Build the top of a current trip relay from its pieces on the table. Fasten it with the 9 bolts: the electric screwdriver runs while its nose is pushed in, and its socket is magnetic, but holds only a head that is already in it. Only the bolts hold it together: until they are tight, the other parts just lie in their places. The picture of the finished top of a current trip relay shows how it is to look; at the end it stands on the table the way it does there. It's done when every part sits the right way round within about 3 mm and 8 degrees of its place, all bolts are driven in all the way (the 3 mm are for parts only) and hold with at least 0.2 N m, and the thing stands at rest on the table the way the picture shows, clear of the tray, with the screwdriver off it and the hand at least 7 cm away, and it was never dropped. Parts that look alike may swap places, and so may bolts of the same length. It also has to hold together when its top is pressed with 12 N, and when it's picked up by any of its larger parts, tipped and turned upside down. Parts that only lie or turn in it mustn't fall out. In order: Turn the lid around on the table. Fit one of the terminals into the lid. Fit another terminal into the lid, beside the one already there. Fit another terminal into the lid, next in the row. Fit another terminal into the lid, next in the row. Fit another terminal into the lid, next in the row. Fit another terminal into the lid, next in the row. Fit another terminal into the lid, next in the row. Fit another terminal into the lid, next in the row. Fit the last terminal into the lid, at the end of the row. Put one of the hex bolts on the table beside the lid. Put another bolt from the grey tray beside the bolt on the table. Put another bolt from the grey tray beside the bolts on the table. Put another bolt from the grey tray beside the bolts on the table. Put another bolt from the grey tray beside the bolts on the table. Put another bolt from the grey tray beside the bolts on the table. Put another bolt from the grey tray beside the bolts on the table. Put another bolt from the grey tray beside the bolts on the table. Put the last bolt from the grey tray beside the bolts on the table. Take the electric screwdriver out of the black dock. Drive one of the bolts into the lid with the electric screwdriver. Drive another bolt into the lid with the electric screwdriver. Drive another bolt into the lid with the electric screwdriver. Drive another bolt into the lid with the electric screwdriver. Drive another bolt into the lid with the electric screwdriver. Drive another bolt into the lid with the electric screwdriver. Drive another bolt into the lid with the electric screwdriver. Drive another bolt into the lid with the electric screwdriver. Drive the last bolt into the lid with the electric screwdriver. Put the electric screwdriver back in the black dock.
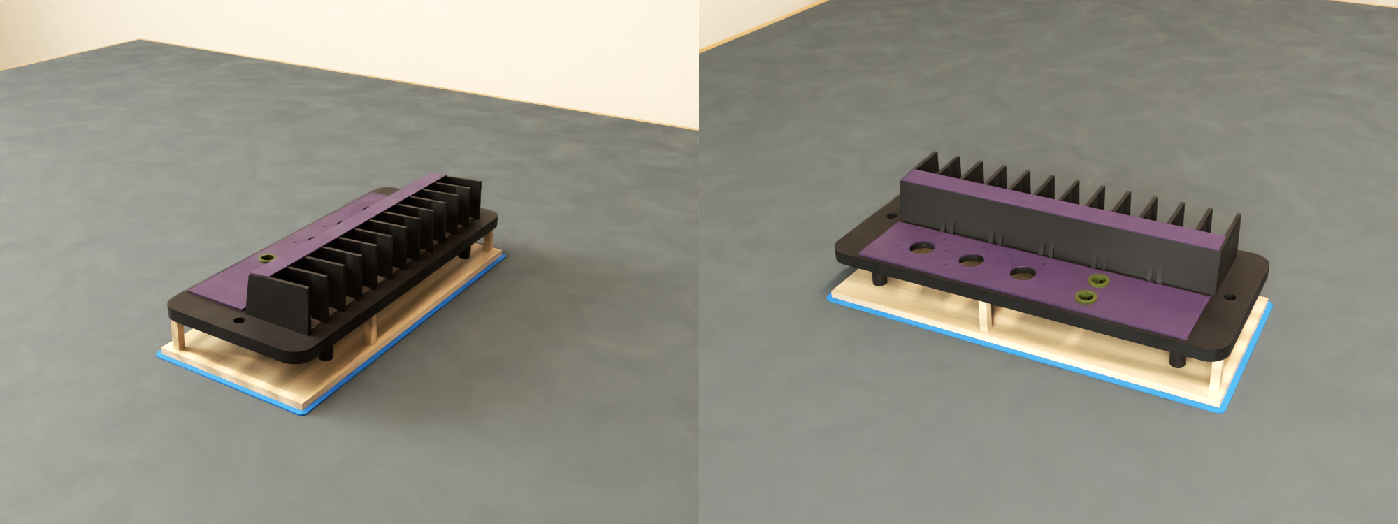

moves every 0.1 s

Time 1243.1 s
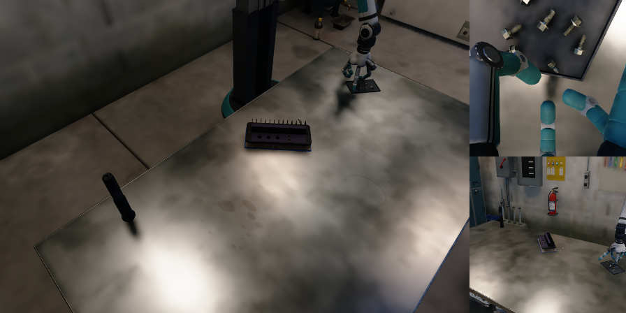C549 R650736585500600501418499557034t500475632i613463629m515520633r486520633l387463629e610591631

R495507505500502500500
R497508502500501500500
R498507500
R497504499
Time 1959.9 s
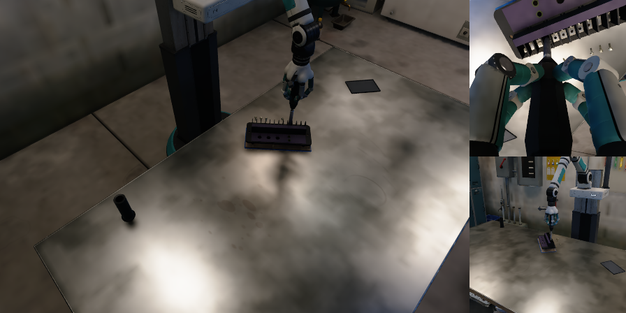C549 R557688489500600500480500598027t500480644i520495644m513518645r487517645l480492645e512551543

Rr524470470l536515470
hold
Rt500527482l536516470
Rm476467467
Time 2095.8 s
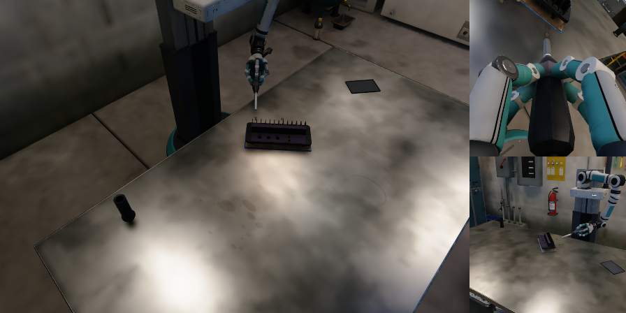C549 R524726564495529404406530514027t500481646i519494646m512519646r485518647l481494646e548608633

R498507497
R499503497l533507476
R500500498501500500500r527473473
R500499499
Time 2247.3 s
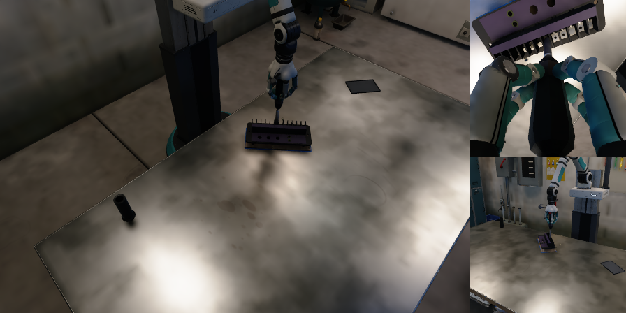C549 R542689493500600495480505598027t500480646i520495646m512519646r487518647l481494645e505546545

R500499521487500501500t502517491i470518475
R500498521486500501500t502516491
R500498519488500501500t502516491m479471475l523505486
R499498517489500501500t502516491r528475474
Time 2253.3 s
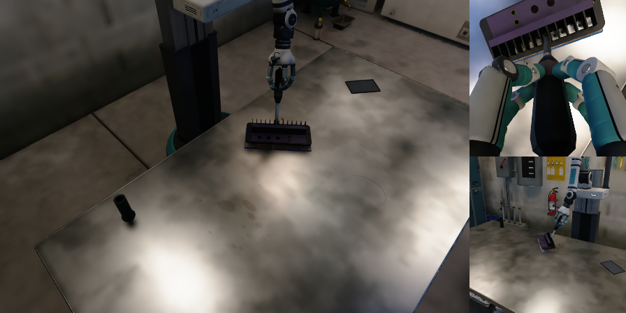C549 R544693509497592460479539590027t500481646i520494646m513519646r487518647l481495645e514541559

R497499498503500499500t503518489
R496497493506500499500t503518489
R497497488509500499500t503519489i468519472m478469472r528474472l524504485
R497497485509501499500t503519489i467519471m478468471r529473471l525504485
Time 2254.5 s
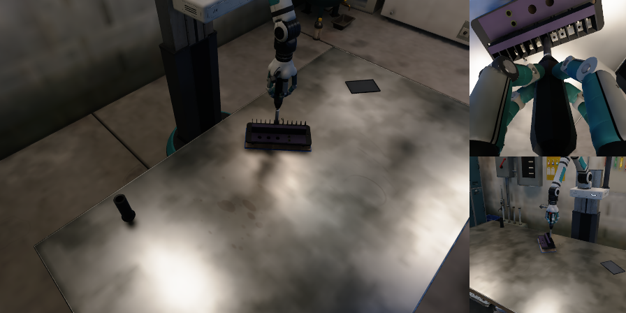C549 R542689493500600495480504598027t500481646i520494646m513519646r487518646l481495645e506545546

R498501487507500499500t503520488i467519471
R498501493504500499500t503519488m478468471r528474472
R498501498502500500500t503519489i468519472m478469472r528474473l524504486
R498501501t503519489
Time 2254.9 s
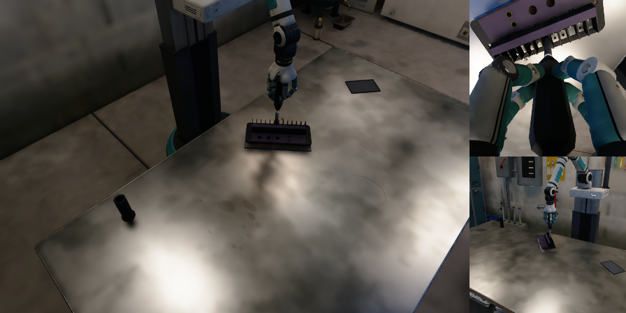C549 R542689490501600501480499598027t500480646i520494646m512519646r487518646l481495645e505547543

R499502502t503519489
Rt503519489m479469472
Rt503519489
Rt503519489
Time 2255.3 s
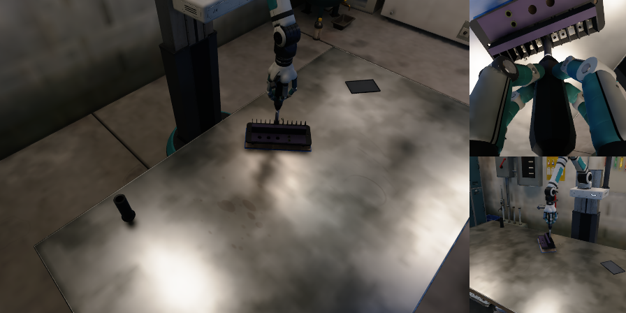C549 R542689490500600501480499598027t500481646i520494646m512519646r487518646l481495645e505547543

Rt503519489
Rt503519489
Rt503519489
Rt503519489
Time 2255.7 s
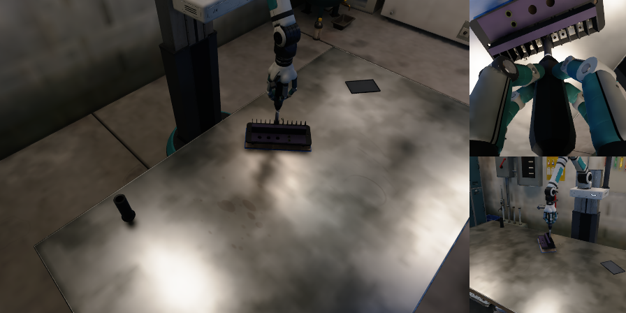C549 R542689490500600501480499598027t500480646i520494646m513518646r487518646l481495645e505547543

Rt503519489
R499499501t503519489
R499498501t503519489
Rt503519489r528475474l523503487
R498498500t503519489
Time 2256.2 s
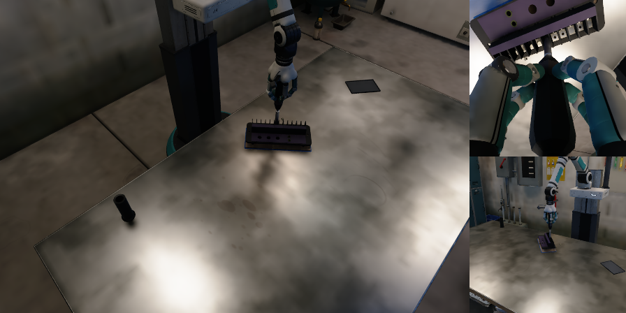C549 R542689490500600501480499598027t500480646i520494646m513518646r487518646l481495645e505547543

R497498499t503519489
R498498499t503519489
R499496501t503519489
R499497502t503519489
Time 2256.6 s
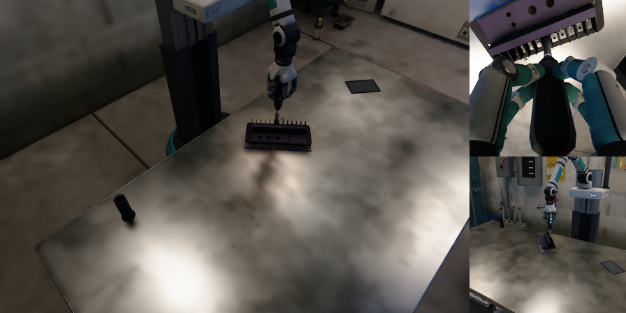C549 R542689490500600501480499598027t500480646i520494646m512518646r487518646l481494645e505547543

R499498502t503519489
R499499501t503519489
R499500500t503519489
Rt503519489
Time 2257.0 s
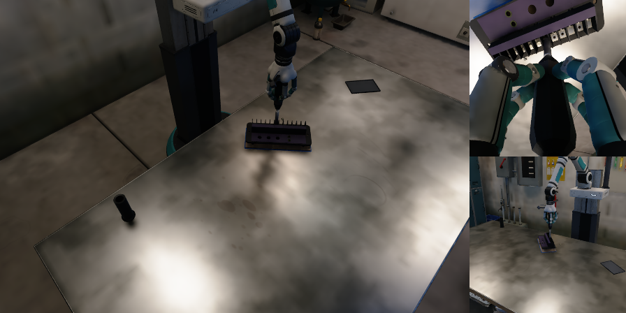C549 R542689490501600501480499598027t500480646i520494646m512518646r487518646l481494645e505547543

Rt503519489
R499500501t503519489
R500499502t503519489
R500498502t503519489
R500497501t503519489
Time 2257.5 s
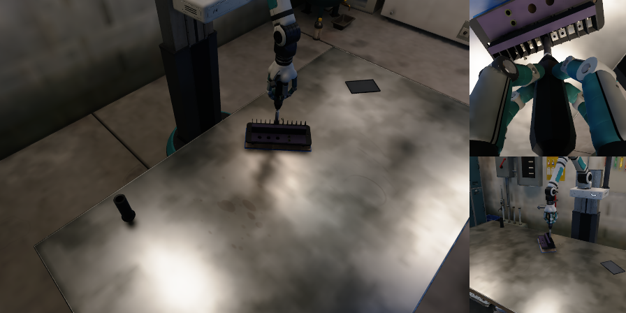C549 R542689491500600501480499598027t500480646i520494646m512519646r487518646l481494645e505547543

R501497499t503519489
Rt503519489i468519473
R499498499t503519489
R498499500t503519489
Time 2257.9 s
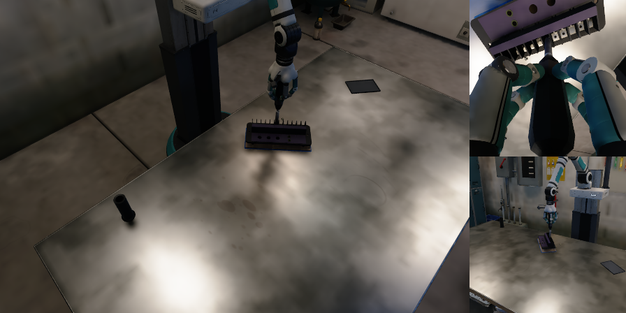C549 R542689490500600501480499598027t500480646i520494646m512518646r487518646l481494645e505547543

R499500501t503519489m480469473
R499501501t503519489
Rt503519489
R499500501t503519489
R499498500t503519489
Rt503519489
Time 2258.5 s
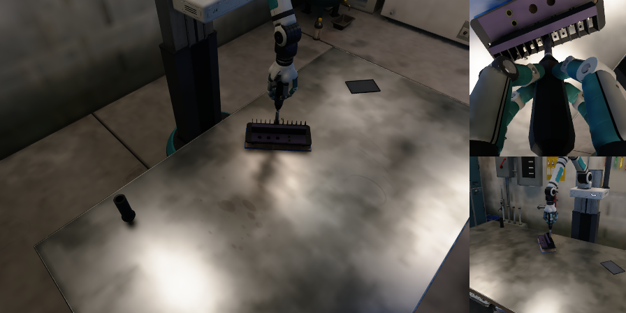C549 R543689490500600501480499598027t500480646i520494646m513518646r487518646l481494645e505547543

R498498499t503519489
R498497499t503519489
Rt503519489
R499498499t503519489r528475475l522504487
R499499500t503519489
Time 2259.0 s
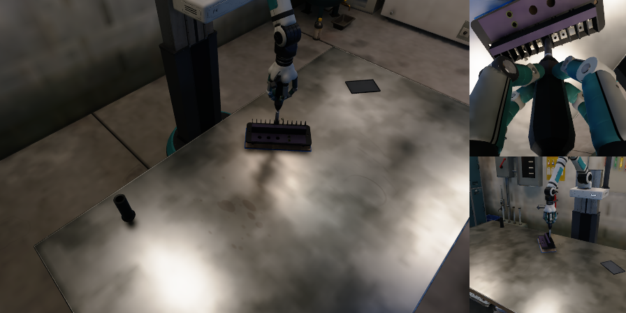C549 R542689490500600501480499598027t500480646i520494646m513518646r487518646l481494645e505547543

R499500500t503519489
Rt503519489
R499500501t503519489
Rt503519489
R498498501t503519489r527476475
Rt503519489
R497498500t503519489
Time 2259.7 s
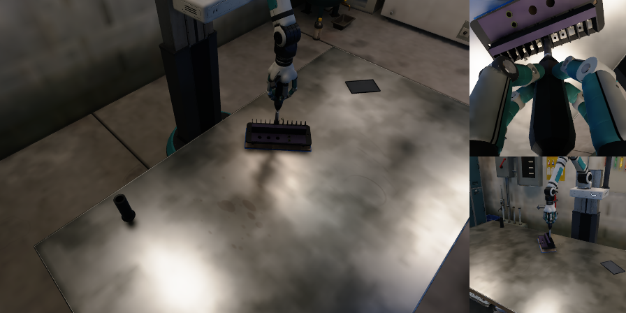C549 R542689490500600501480499598027t500480646i520494646m513518646r487518646l481494645e505547543

R497497501t503519489
Rt503519489
R499498500t503519489
R499499500t503519489
R499500500t503519489
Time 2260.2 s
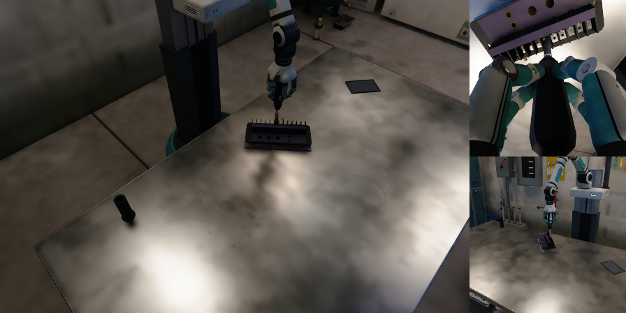C549 R542689490501600501480499598027t500480646i520494646m513518646r487518646l481494645e504547543

Rt503519489
R499500501t503519489
Rt503519489
R498498503t503519489l522503488
Rt503519489
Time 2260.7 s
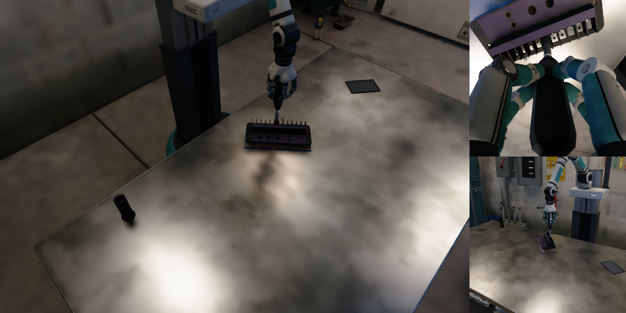C549 R541689490501600501480499598027t500480646i520494646m513518646r487518646l481494645e504547543

R499497501t503519489
R500497501t503519489m480468473
Rt503519489
R499498500t503519489
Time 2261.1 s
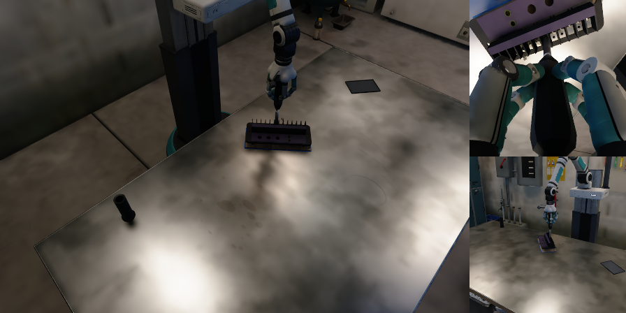C549 R542689491501600501480499598027t500480646i520494646m513518646r487518646l481494645e504547543

R499499500t503519489
R499500500t503519489
Rt503519489
R498500501t503519489
Rt503519489
R500498502t503519489
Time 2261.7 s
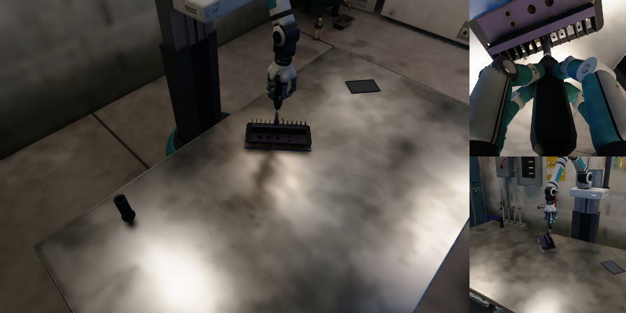C549 R541689491501600501480499598027t500480646i520494646m513518646r487518646l481494645e505547543

R500498502t503519489
Rt503519489
R500497501t503519489
Rt503519489
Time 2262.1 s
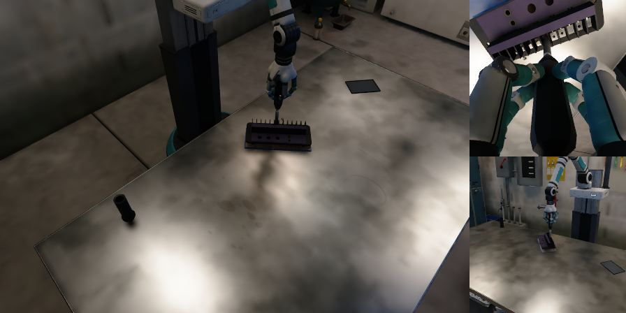C549 R542689491500600501480499598027t500480646i520494646m513518646r487518646l481494645e505547543

R500498500t503519489
R499499499t503519489
R499500500t503519489
Rt503519489
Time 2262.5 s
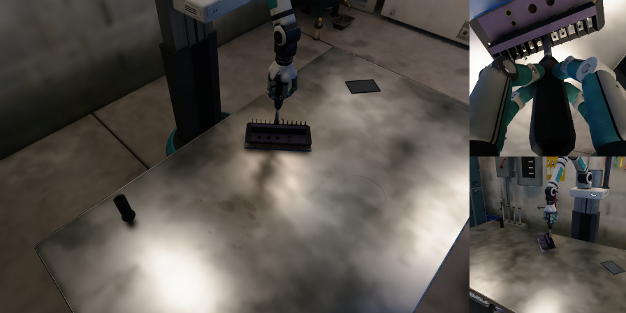C549 R542689491500600501480499598027t500480646i520494646m513518646r487518646l481494645e505547543

Rt503519489r527476476
Rt503519489
R499498501t503519489
R500498501t503519489
R501498500t503519489
R500497499t503519489
R500497499t503519489
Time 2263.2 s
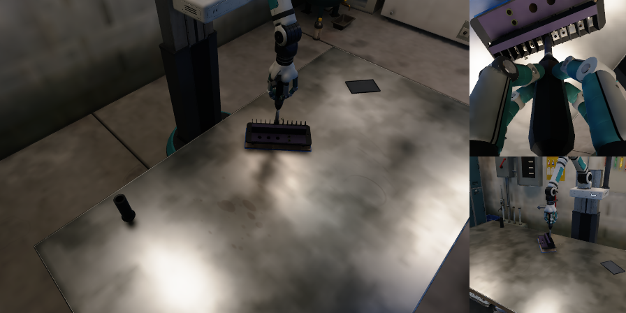C549 R543689491500600501480499598027t500480646i520494646m513518646r487518647l481494646e505547543

R499498499t503519489
R499499500t503519489
R499500501t503519489i469518474
R499501501t503519489m481469474
Rt503519489
R498499501t503519489
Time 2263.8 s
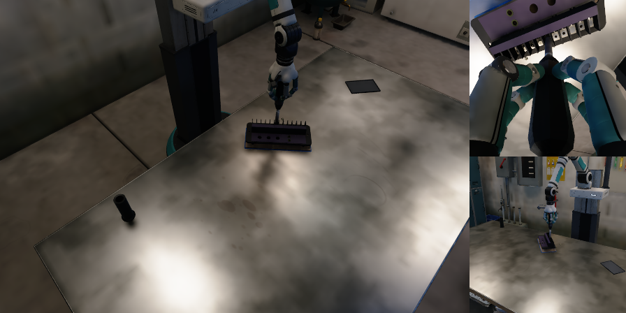C549 R543689491500600501480499598027t500480646i520494646m513518646r487518647l481494646e505547543

R499498500t503519489
Rt503519489
Rt503519489
R499499500t503519489
R499500500t503519489
Rt503519489
R499499500t503519489
